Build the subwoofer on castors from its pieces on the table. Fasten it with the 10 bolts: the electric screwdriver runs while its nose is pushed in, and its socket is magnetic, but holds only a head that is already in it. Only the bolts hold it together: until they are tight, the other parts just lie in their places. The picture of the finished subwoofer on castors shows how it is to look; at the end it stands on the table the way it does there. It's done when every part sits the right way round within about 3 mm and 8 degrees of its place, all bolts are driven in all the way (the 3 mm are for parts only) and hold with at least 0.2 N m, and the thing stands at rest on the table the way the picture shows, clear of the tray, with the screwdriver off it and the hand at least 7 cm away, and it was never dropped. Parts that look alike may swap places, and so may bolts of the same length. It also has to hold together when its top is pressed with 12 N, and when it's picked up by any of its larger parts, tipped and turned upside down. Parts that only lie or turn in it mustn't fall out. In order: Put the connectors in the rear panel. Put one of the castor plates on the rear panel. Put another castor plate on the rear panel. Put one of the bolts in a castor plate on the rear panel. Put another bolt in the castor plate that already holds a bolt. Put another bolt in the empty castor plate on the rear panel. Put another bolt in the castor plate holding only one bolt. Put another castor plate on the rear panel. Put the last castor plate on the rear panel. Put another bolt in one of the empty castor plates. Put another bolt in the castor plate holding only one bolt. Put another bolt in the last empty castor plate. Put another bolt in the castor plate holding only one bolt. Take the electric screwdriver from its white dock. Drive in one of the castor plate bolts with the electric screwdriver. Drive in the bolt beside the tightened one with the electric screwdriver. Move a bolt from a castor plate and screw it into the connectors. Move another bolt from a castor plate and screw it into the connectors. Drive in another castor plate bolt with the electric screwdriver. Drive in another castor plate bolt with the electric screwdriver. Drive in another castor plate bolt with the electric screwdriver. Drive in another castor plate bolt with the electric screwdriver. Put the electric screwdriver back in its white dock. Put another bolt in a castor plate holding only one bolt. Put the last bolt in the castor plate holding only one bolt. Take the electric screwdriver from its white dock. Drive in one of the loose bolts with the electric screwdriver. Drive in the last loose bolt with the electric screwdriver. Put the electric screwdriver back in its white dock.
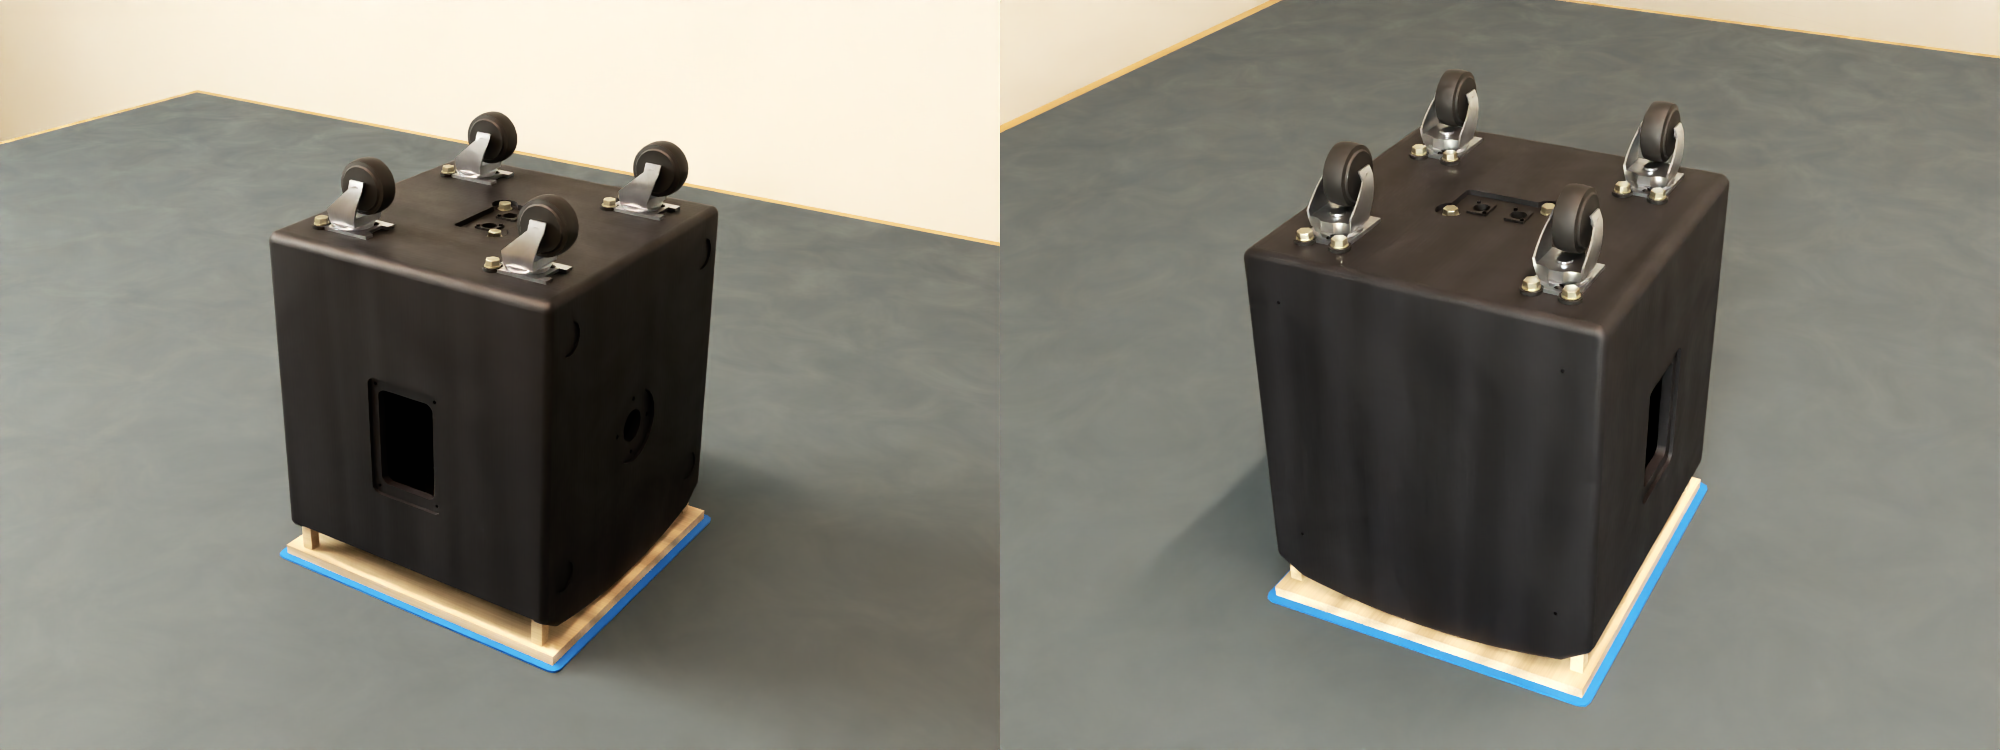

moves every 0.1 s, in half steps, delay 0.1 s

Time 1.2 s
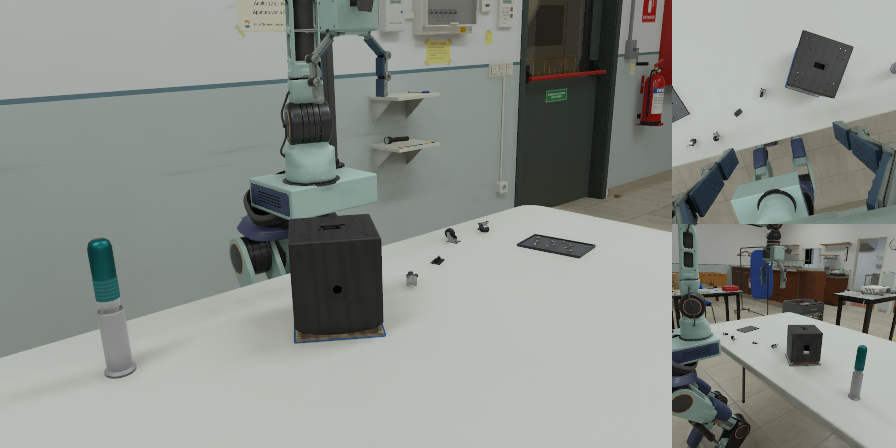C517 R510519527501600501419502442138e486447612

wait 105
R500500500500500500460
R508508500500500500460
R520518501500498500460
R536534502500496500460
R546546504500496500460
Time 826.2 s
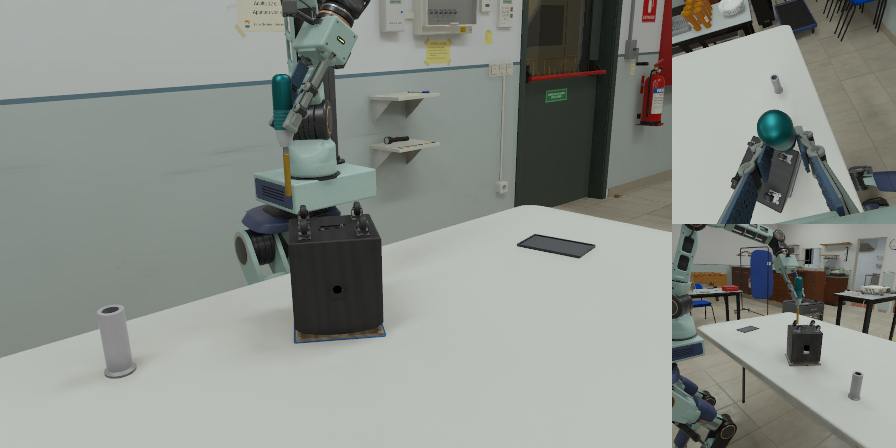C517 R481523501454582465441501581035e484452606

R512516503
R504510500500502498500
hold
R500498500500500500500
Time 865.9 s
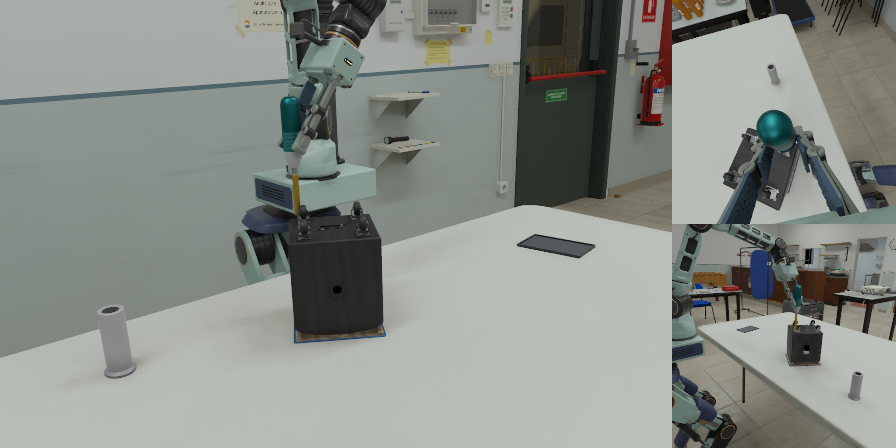C517 R483533501455584468441499581034e485453602

R500502500
R500498500
hold
hold
hold
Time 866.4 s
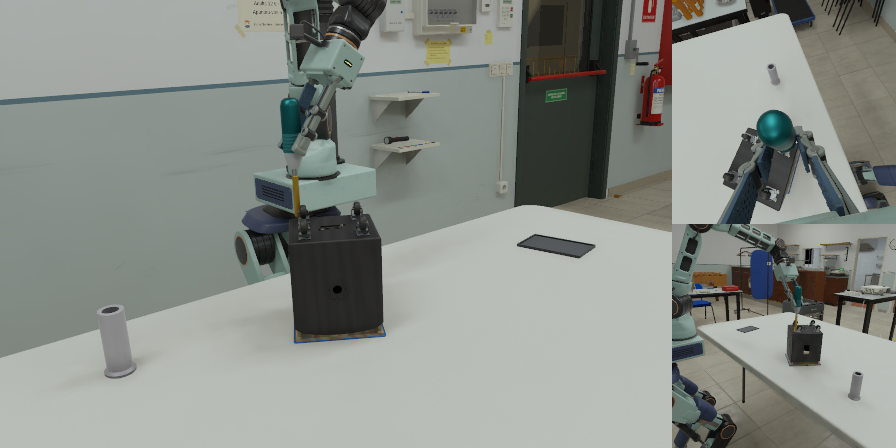C517 R483533501455584468441499581034e485453602

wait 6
R500498502
R500500504
hold
hold
R498500500
R498500498
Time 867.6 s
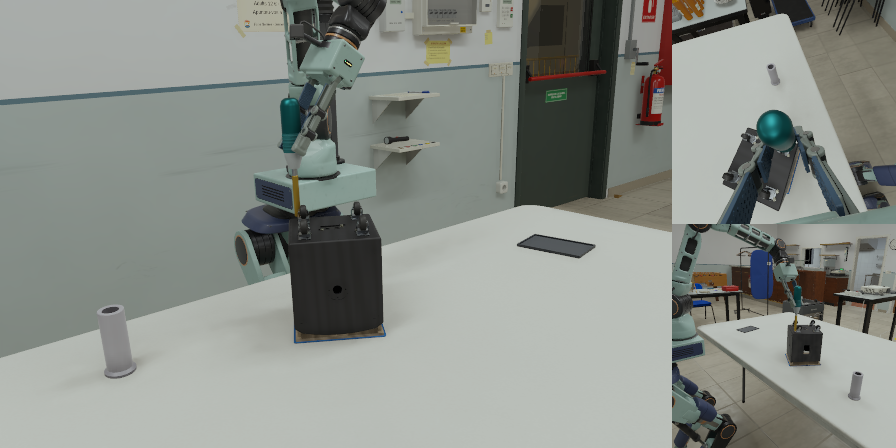C517 R483533501455584468441500581034e485453602

R498500496
R500502498
R502502500
R506502500
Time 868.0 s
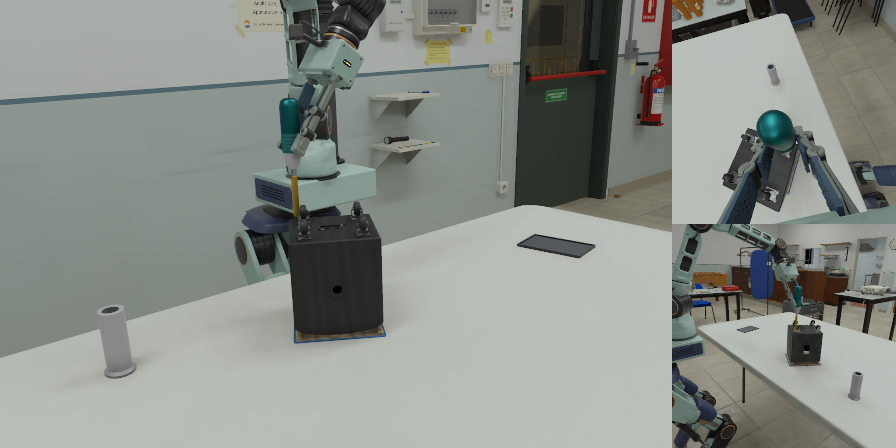C517 R483533501455584468441499581034e484453602

hold
R504502500
R502502502
R500500502
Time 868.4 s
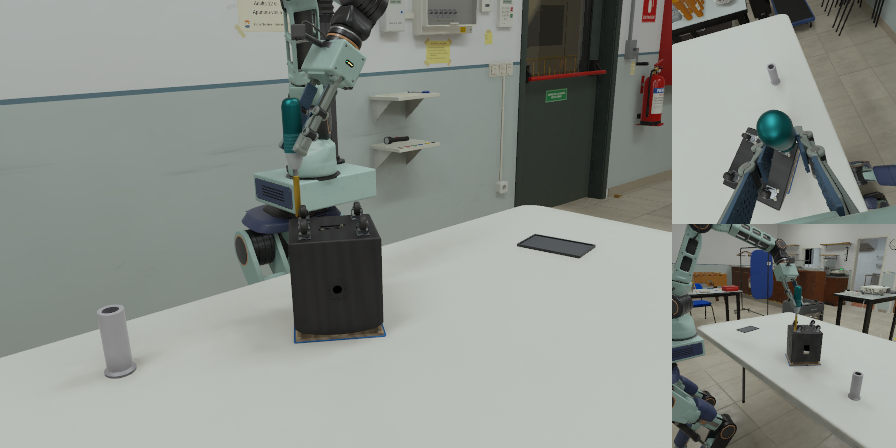C517 R484533501455583468441499581034e485453602

R498500502
R496500502
R494500500
hold
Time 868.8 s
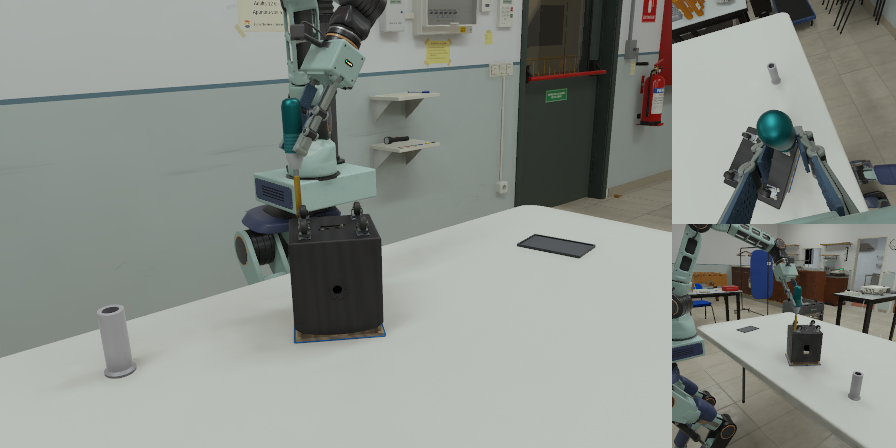C517 R483533501456584468441500581034e485453603

R496500498
R500500498
hold
R500500500
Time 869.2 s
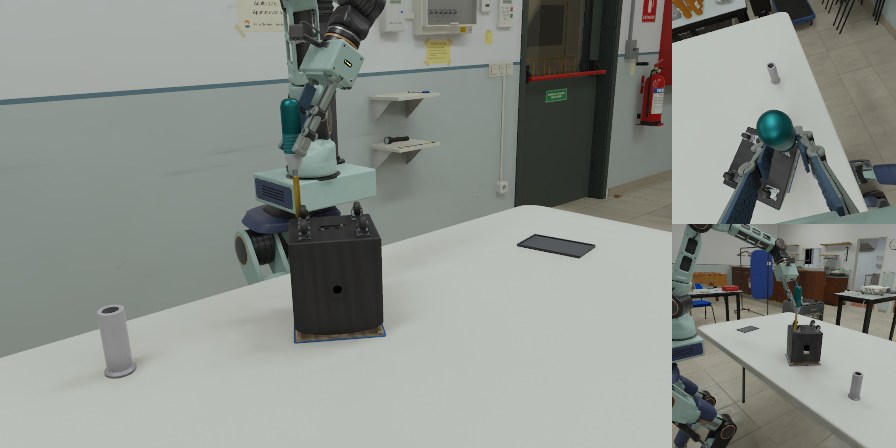C517 R483534501456584468441500581034e484453602

R500498502
hold
hold
R498500500
hold
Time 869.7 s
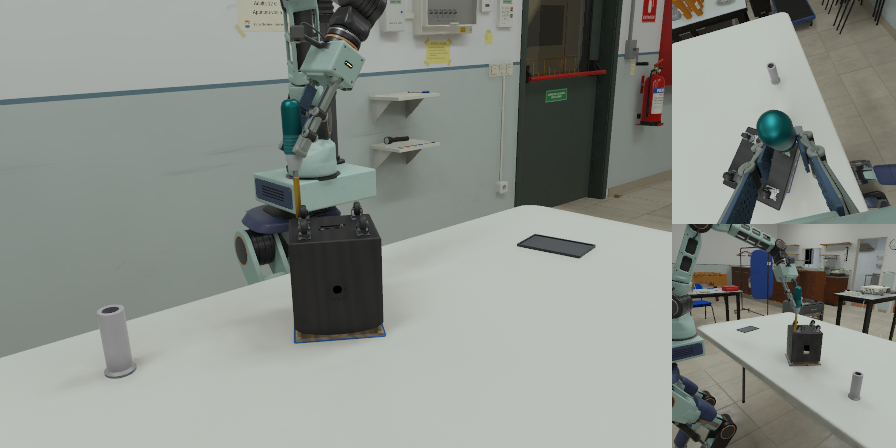C517 R483534501456584468441500581034e485453602

hold
hold
hold
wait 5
R500502502
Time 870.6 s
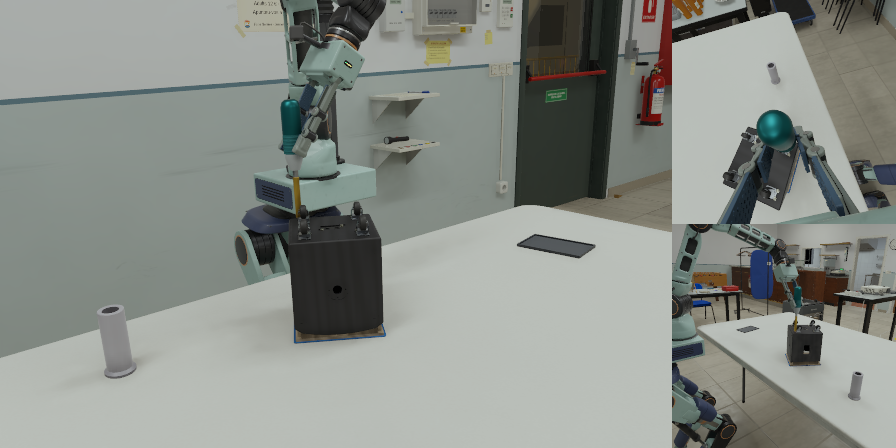C517 R483534501456584468441500581034e484453602

hold
R500506500
R500508500
R500510500
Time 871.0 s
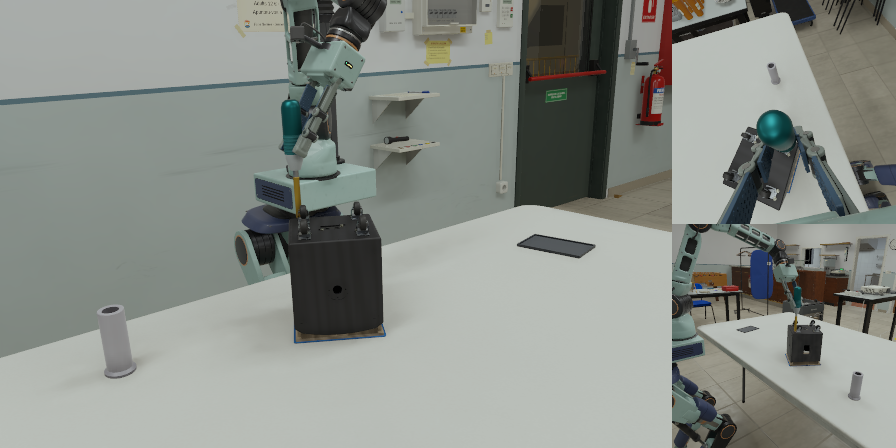C517 R483534501456584468441500581034e485453602

R500512500
hold
R498510500
hold
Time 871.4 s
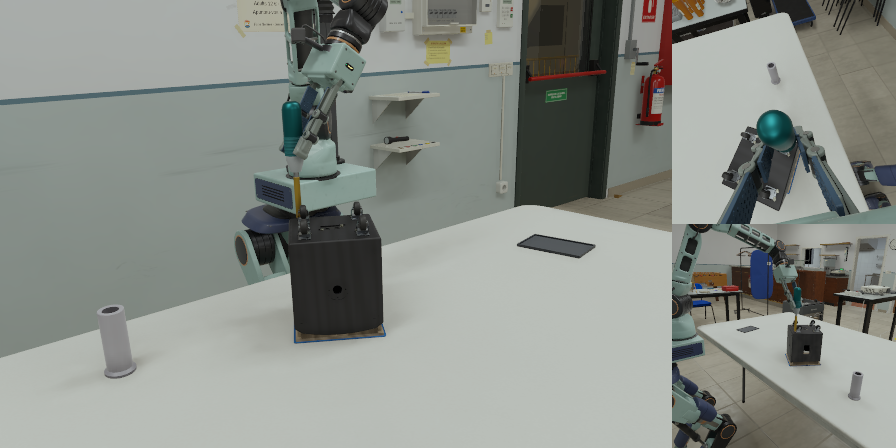C517 R484535501455583468441500581034e485453602

hold
hold
R498510498
hold
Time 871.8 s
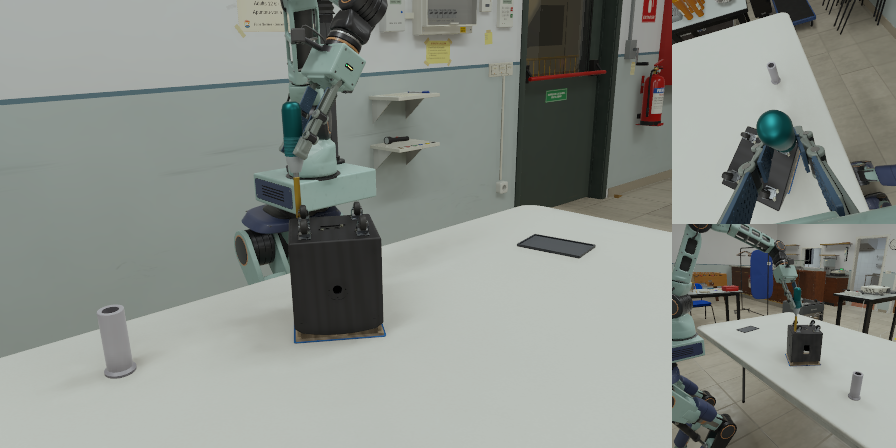C517 R483535501455583467441500581034e485453602

hold
hold
hold
R498510500
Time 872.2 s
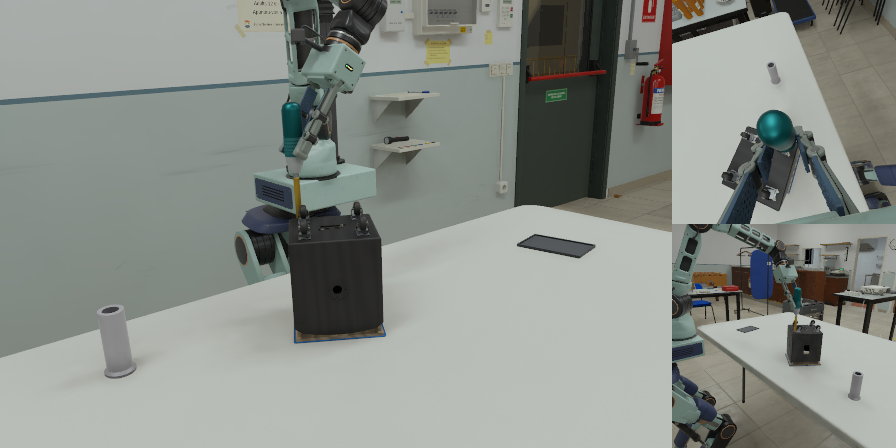C517 R483535501455583468441500581034e485453602

hold
hold
hold
hold
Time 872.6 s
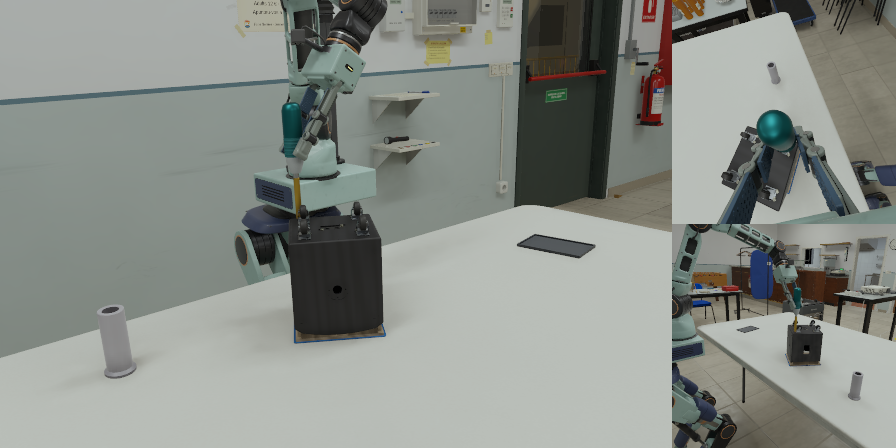C517 R483535501455583467441500581034e485453602

hold
hold
hold
R498510498
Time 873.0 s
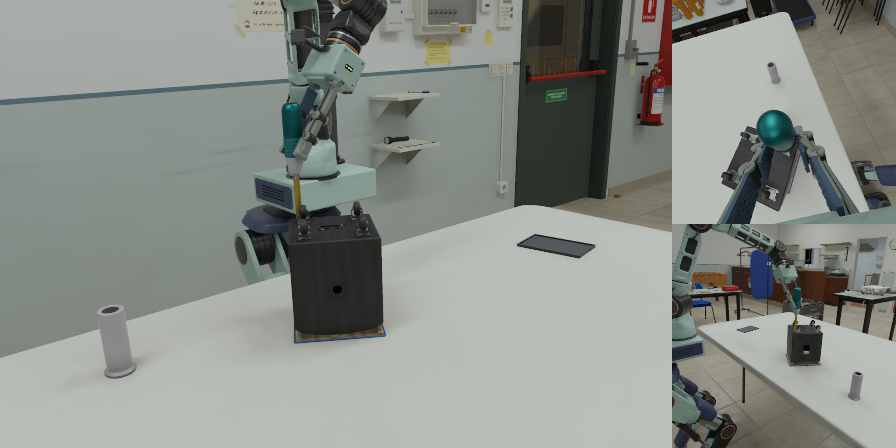C517 R483535501456583467441500581034e485453602

hold
hold
hold
R498510500
